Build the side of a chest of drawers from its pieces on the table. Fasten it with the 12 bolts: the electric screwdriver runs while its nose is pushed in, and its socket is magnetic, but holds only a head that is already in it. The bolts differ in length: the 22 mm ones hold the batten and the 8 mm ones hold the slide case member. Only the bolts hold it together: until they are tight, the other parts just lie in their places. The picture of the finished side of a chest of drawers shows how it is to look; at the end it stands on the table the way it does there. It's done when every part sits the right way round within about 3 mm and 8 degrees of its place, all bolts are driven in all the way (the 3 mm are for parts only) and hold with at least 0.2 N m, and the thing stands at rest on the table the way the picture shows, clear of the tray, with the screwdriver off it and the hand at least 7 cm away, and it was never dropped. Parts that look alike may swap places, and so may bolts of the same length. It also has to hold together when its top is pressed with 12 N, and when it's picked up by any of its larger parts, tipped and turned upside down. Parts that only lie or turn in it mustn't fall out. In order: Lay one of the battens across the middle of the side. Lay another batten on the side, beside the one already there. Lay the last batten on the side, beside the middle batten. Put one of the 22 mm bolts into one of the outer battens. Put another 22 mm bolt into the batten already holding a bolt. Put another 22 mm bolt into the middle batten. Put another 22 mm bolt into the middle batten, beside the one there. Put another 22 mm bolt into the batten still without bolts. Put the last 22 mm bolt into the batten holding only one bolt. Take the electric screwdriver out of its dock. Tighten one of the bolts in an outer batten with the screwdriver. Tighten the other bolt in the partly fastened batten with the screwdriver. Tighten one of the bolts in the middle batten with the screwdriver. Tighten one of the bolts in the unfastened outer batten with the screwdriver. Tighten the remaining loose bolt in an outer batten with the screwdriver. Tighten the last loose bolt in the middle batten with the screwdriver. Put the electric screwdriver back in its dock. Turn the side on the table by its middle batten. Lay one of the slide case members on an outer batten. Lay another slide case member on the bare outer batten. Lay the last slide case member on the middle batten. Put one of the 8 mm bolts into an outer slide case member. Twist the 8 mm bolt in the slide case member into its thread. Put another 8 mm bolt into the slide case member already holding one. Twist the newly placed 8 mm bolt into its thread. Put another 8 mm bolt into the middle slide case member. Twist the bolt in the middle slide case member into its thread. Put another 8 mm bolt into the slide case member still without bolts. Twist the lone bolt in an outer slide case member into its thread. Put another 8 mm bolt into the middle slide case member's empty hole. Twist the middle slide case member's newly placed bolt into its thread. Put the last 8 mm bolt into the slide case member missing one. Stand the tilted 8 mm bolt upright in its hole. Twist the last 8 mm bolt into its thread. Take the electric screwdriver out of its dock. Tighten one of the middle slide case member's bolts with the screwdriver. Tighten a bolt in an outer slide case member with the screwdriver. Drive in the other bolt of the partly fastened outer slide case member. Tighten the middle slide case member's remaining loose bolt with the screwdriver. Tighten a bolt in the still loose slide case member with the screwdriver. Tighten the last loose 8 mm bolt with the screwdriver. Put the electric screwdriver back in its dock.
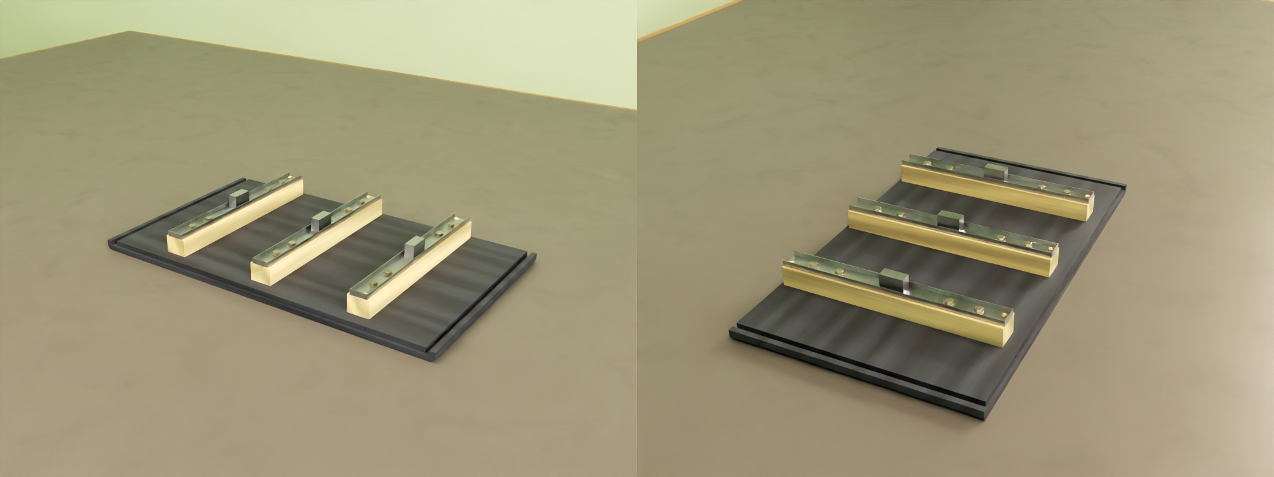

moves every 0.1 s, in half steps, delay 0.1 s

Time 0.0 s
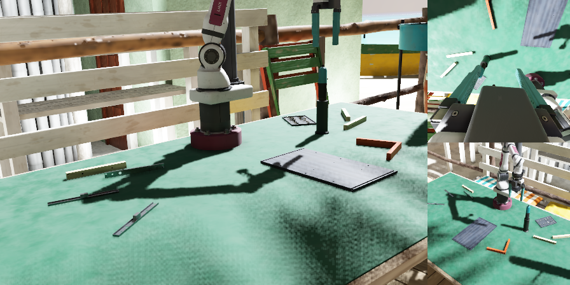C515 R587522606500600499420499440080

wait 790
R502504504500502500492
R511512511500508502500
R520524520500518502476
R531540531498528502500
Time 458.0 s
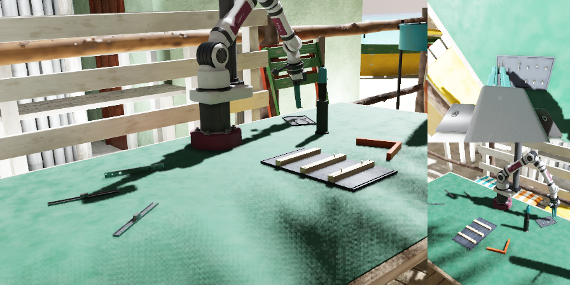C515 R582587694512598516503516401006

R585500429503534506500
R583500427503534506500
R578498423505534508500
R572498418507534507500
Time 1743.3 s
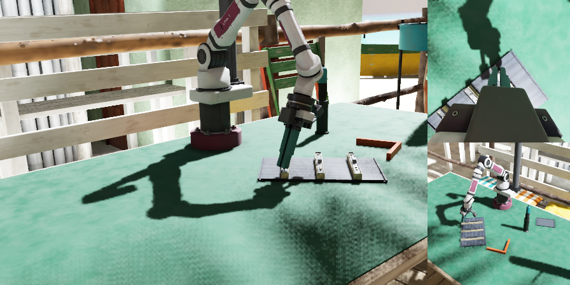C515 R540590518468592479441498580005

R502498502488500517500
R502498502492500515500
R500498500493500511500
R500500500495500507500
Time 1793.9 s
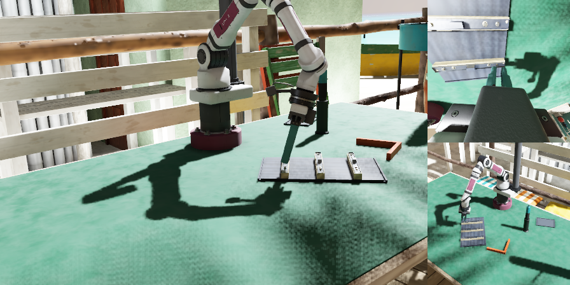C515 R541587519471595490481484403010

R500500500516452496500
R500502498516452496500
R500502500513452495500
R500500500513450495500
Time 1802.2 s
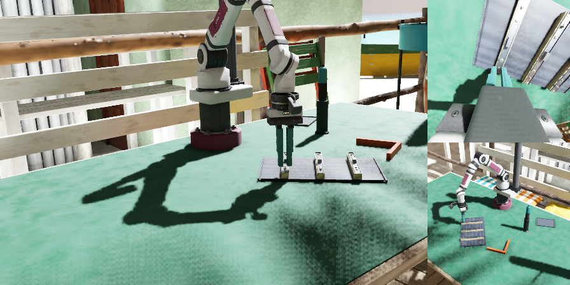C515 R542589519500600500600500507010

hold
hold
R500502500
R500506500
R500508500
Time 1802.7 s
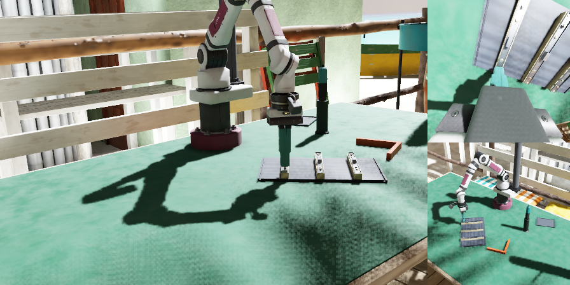C515 R542590519500600500600500507000

R500506500
hold
hold
hold
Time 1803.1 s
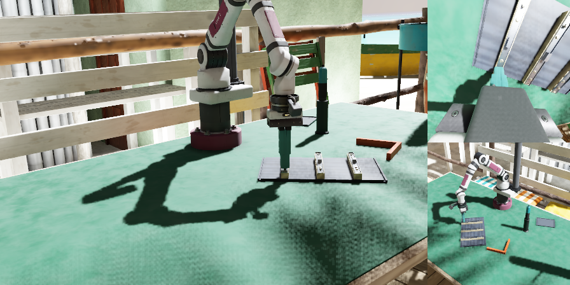C515 R542591519500600500600500507000

hold
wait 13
R500502500500502500500
R500502500500536500500
R500502502500580498500
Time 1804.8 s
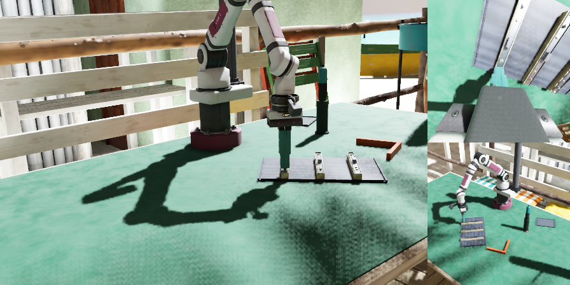C515 R542591519500600500600500507000

R500502502500604498500
R500502502502608500500
R500502502502610500500
R502502500502612500500
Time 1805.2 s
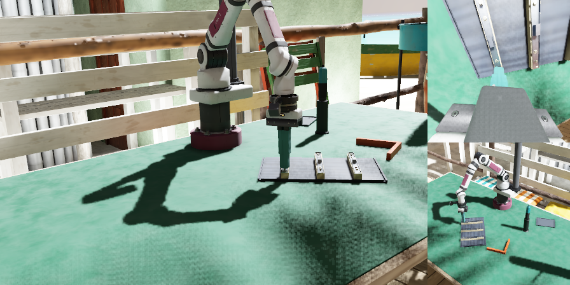C515 R542591520500600500582500443000

R502502500502612500500
R502502500500610500500
R500500502500610500500
R500500502502610500500
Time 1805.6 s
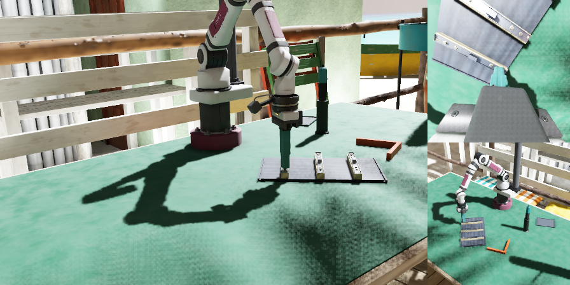C515 R542591520500600500515500401000

R502500500502608500500
R502502498500608500500
R500502500500610498500
R500502500500610498500
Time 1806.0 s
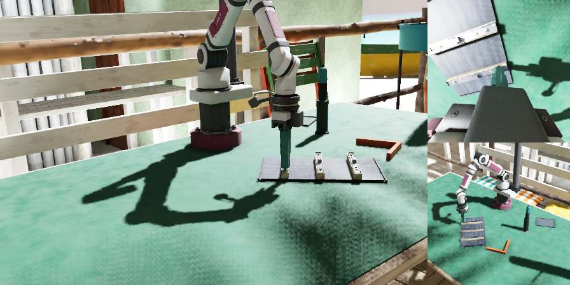C515 R542591520500600500438499421000

R500502500502608500500
R500502500502608500500
R500502500502608500500
R500502502500608500500
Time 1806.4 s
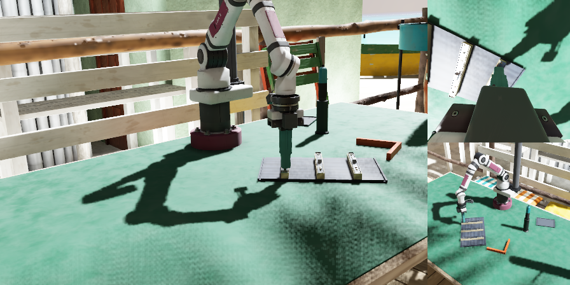C515 R542591519500600500400500490000

R500502502500610500500
R500502500500610498500
R500502500500610498500
R500502500502608498500
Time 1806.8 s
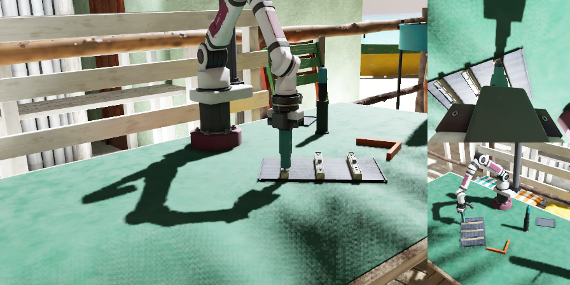C515 R542591519499600500425500566000

R500502500502608498500
R498502500500610500500
R498502502500610500500
R500502502502608500500
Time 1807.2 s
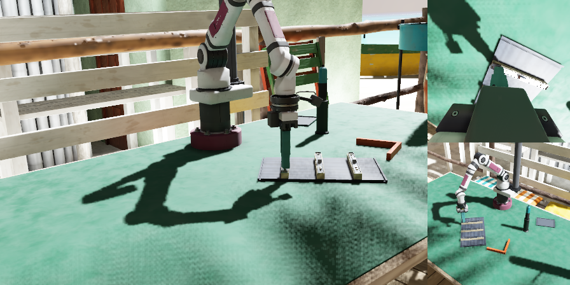C515 R542591519500600500496500600000

R500502502502608498500
R500502500500606500500
R500502500500574500500
R500502502500530500500
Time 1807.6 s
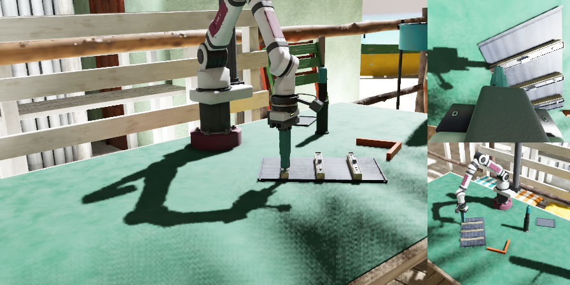C515 R542591519500600500568500573000

hold
hold
hold
hold
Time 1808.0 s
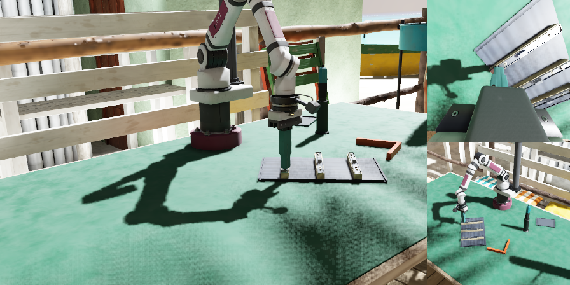C515 R542591519500600500578500563000

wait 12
R500500500
R500496500
R498496498
R498496498500490500500
R498496500500452500500
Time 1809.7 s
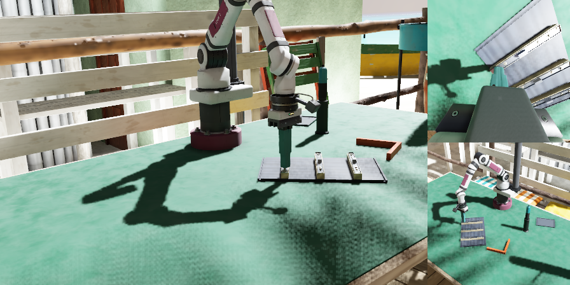C515 R542590519500600500578500563000

R498498500500412500500
R500500500500394500500
R500500500500392500500
R500500500498392500500
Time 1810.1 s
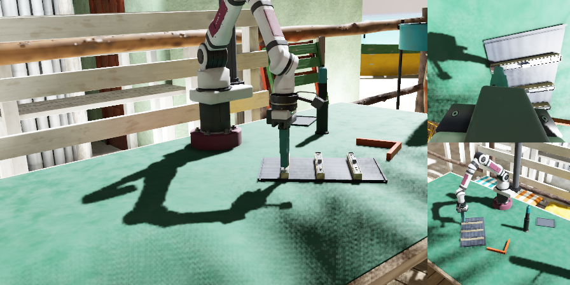C515 R542590519500600500534500594000

R500500500498392500500
R500500500500392502500
R500500500500392502500
R500500500500392500500
